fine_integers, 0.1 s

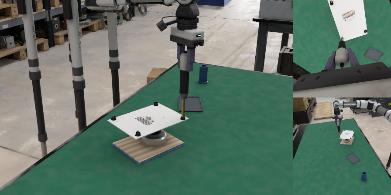R 735 -384 284, 1 -5 -100, -87 49 -3, 35. Base. Camera 1157 -1436 670, -43 81 -40, 88 47 -1
73502,-38355,28387,15708,-27033,730,3461,0,0,0

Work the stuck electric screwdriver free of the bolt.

73502,-38353,28390,15730,-27073,703,2463,0,0,0
